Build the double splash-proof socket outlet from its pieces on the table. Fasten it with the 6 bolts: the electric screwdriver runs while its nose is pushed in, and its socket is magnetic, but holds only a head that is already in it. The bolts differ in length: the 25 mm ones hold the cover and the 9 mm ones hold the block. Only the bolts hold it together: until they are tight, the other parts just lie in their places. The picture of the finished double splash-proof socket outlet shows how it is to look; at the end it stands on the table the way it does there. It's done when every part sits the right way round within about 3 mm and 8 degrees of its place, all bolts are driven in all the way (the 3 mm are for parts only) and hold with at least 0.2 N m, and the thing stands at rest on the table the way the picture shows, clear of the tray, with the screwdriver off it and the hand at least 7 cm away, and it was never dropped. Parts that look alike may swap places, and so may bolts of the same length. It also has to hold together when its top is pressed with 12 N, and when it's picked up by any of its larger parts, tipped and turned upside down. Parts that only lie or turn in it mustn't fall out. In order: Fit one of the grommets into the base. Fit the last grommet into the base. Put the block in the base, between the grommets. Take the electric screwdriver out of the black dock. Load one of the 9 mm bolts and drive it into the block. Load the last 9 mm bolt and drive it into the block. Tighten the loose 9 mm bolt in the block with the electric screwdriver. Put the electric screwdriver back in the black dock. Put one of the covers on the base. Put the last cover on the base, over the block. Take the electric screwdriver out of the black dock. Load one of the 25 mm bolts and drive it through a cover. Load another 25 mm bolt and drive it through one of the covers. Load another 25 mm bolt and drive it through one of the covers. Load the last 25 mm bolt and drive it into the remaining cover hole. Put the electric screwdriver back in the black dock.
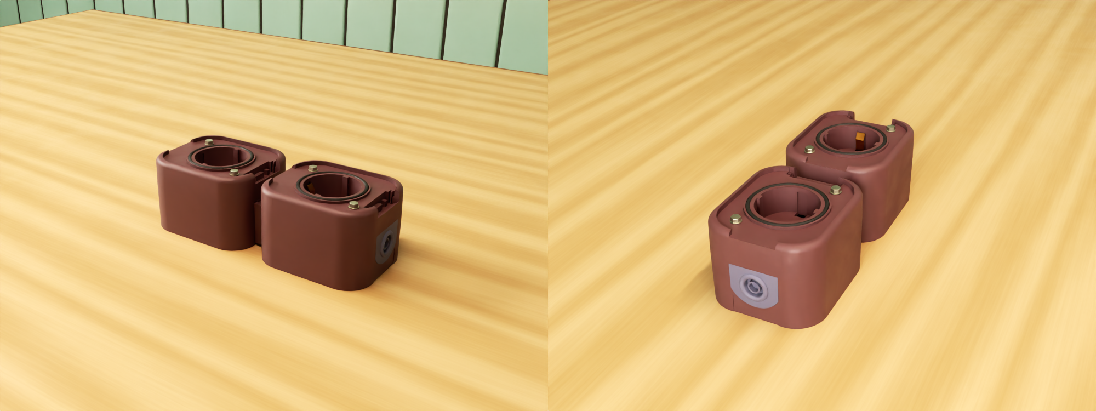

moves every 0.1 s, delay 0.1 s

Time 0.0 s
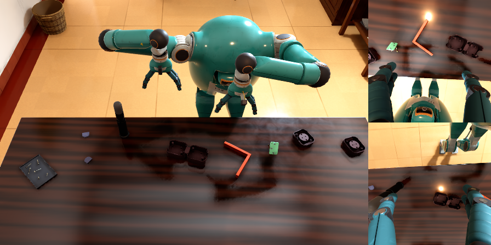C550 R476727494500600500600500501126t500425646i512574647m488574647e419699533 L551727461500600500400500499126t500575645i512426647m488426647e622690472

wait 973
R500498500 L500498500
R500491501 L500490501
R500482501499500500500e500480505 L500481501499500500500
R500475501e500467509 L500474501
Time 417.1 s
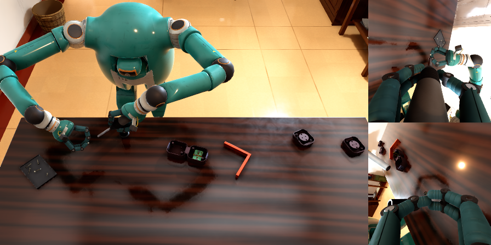C550 R400762443570571495441554440000t500495628i512504630m488504630e312711504 L436725439431572505428431497024t500522645i512482645m488480647e535694481

R498502501 L493506501497503500500
R498502500 L490509502495505500500
R498502500 L488511502494505500500
R498502501500499501500 L488512502494505501500
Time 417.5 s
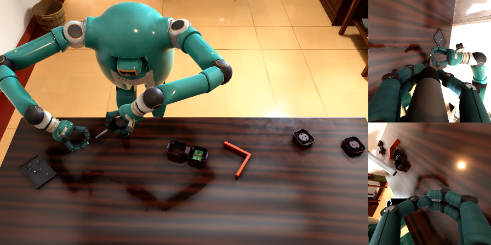C550 R399763444570571494441554440000t500495628i512504630m488504630e312711505 L432729439431572505428431504024t500522645i512482645m488480647e533695480

R498502501 L489510502495505501500
L493507501497504500500
R499501501 L496504501498502500500
hold
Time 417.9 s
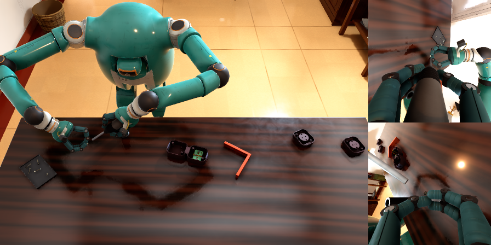C550 R398764444570571495441553439000t500495628i512504630m488504630e312711505 L428733440430572505429430513024t500522645i512482645m488480647e531698478

L500499500
hold
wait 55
R501499500
R504497500
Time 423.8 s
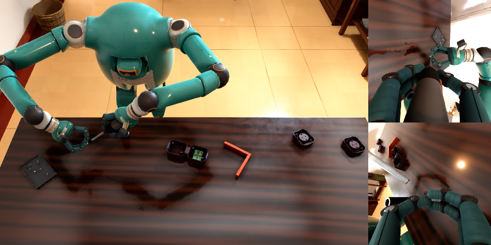C550 R398764444570571495441553440000t500495628i512504630m488504630e312711505 L428733440430571505430430514024t500522645i512482645m488480647e531699478

R507494500
R509492501500501501500
R508492501
R507494501
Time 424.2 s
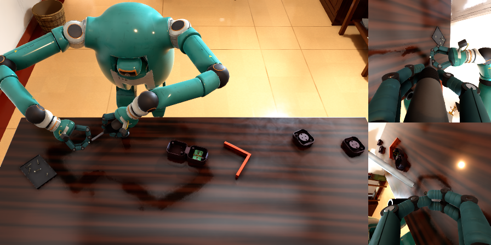C550 R401762444569572495440553440000t500495628i512504630m488504630e312710504 L428733440430571505430430514024t500522645i512482645m488480647e531699478

R505496501
hold
R500499500
hold
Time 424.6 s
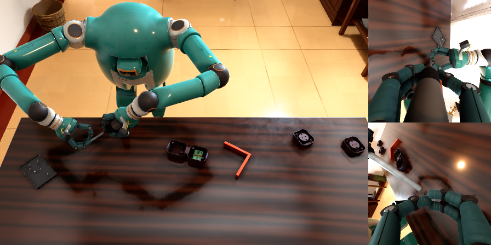C550 R403760444569572495440553440000t500495628i512504630m488504630e313710503 L428733440430571505430430514024t500522645i512482645m488480647e531699478

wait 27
R501499499
R501498499
R502498500
R502498500
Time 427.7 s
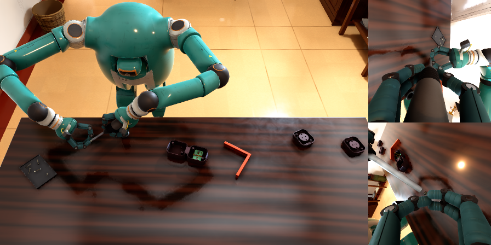C550 R403759444569572495440553440000t500495628i512504630m488504630e313710503 L428733440430571505430430514024t500522645i512482645m488480647e531699478

R503497500
hold
R502498500
R502498500 L500499500503497499500
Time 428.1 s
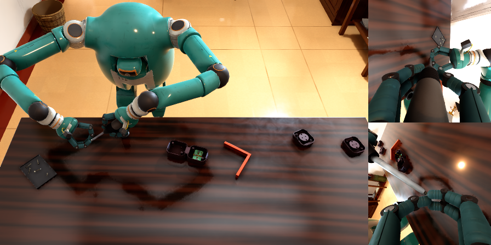C550 R404758444569572495440553440000t500495628i512504630m488504630e314709502 L428733440430571505430430514024t500522645i512482645m488480647e531699478

L500499500507494499500
R501499500 L500499500503497500500
R501499500 L500500500496504500500
R501499500 L500499500491508500500
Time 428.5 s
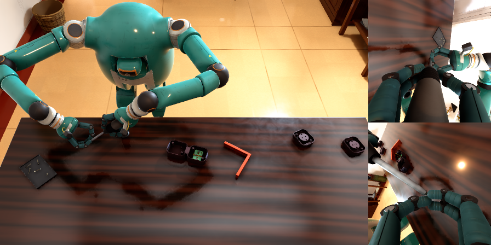C550 R405758444569572495440553440000t500495628i512504630m488504630e314709502 L428733440430572505429430508024t500522645i512482645m488480647e530698478

Ri500498499m500498499 L500499501490509501500
R500499500 L500499501496504500500
L500500500504496499500
R500499500 L500500500506495500500
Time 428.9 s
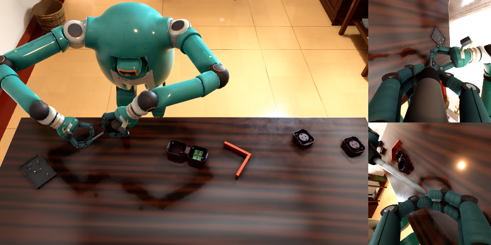C550 R405758444569572495440553440000t500495628i512504630m488504630e314709502 L428733440431572504430431520024t500522645i512482645m488480647e531699478

hold
L500499500501499500500
hold
hold
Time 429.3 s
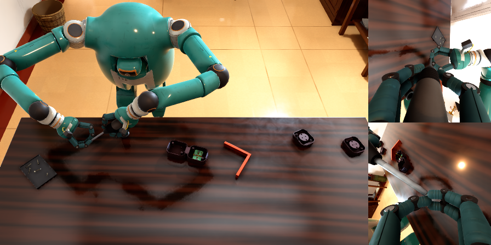C550 R405757444569572495440553440000t500495628i512504630m488504630e314709502 L428733440430571505430430514024t500522645i512482645m488479647e531699478

hold
R501500500
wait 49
Lm500515495
hold
hold
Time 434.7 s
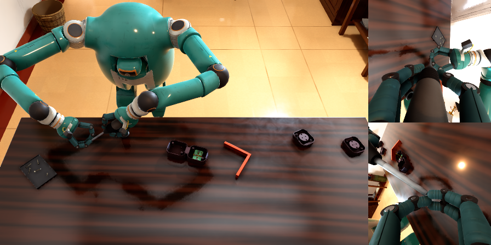C550 R405758444569572494440553440000t500495628i512504630m488504630e314709502 L428733440430572505430430514024t500522645i512482645m488479647e531699478

hold
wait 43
Rt500500499i500500499m500501500
Rt500494501i500506501m500506501
Rt500488502i500512501m500512501
